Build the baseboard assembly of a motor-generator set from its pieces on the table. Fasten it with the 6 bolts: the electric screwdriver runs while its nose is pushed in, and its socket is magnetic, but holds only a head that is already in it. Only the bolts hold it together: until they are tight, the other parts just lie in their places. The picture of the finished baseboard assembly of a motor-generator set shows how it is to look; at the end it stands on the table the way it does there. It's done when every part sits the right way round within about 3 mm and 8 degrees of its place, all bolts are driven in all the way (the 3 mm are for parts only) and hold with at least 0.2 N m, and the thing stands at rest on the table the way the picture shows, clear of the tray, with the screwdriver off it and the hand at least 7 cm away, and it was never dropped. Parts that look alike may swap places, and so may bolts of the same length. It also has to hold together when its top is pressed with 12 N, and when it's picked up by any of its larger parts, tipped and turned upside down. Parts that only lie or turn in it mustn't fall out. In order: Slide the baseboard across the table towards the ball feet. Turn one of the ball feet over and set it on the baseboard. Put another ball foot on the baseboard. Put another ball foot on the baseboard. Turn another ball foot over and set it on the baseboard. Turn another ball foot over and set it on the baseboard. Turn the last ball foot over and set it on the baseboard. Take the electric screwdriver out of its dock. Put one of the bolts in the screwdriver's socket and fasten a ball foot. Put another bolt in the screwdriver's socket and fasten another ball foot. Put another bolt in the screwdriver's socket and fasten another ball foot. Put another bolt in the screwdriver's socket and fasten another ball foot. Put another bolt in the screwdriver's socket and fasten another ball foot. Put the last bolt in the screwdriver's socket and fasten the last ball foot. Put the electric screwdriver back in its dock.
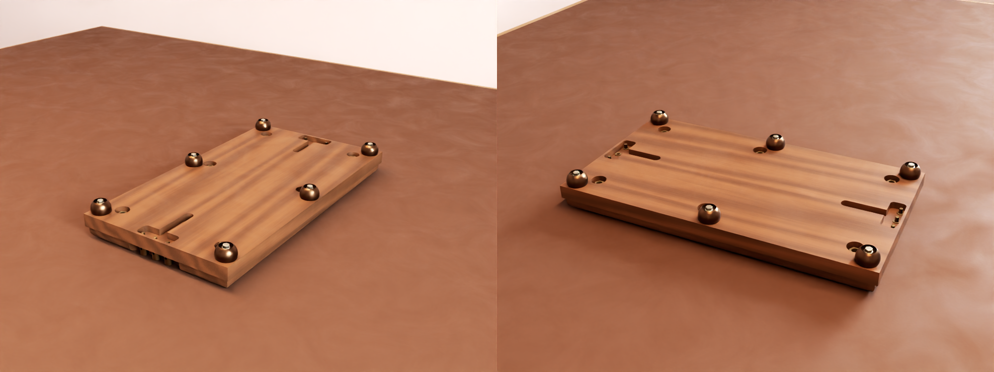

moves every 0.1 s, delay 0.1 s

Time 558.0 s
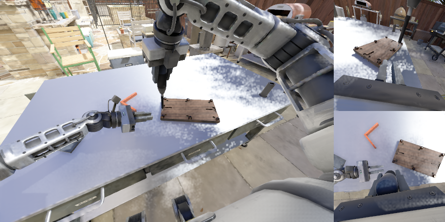C546 R496550337484594529588500547034e570521319 L484593336588531536538502407014e391562257 E482545

R542517513500501499500 L534516521494504515500
R541518513 L532518520494505514500
R541520514 L531519519495505513500
R539521515 L528519517496504512500
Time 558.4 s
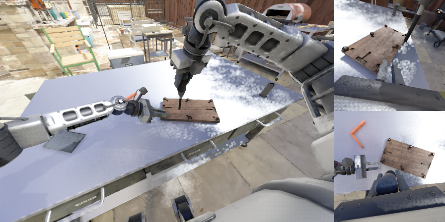C546 R517559344485595529589500546034e592529310 L501601346580554525530501404014e412551279 E482545

R534522513 L519519512497503508500
R525521508 L510518507498501505500
R513516503 L505514502
R505510501 L502508500
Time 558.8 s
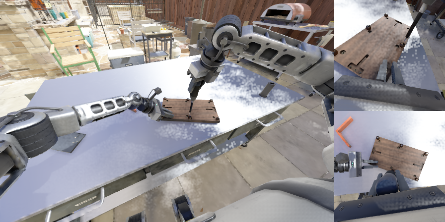C546 R528568348485595529589500546034e600532303 L506608350576562521527500404014e423552283 E482545

R500504500 L500505499
R500501500
L500505499
hold
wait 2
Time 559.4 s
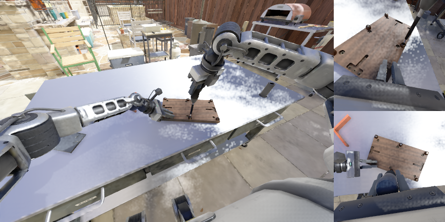C545 R528570348485595529589500546034e601533303 L507608350576561522527500404014e424552284 E482545

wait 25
R500500500
R500502499
R499503499
R499504500
R500504500
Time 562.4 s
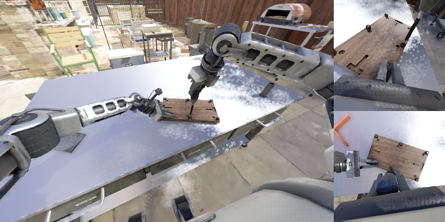C545 R528571348485595529589500546034e601533303 L507608350576561522527500404014e424552284 E482545

R500503499
R500503500
R500504500
R500505500e501498500
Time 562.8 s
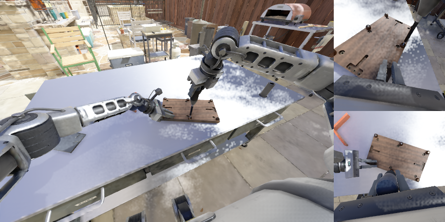C545 R528573348485595529589500546034e601534303 L507608350576561522527500404014e424552284 E482545

R500504501 Le502498501
R500502501e500500500
R500501500 L500500501500500500500
hold
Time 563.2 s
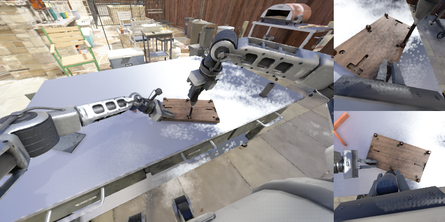C545 R528573348485594529589500546034e601532303 L507607350576561522527500404014e423551284 E482545

R500500500
L501500499
hold
hold
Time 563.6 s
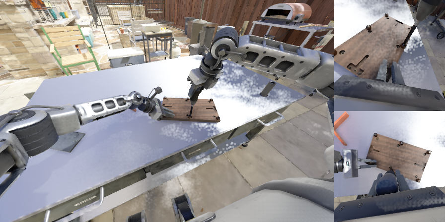C546 R528573348485595529589500546034e601532302 L507607350576561522527500404014e423550284 E482545

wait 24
R501500500
hold
R501500501
R500500501
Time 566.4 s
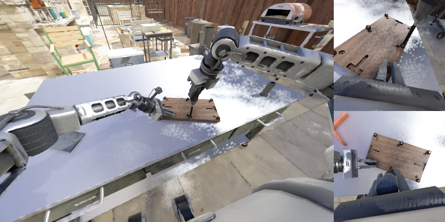C546 R528573348485594529589500546034e601532302 L507607350576561522527500404014e423550284 E482545

hold
R499501500
hold
R499500499
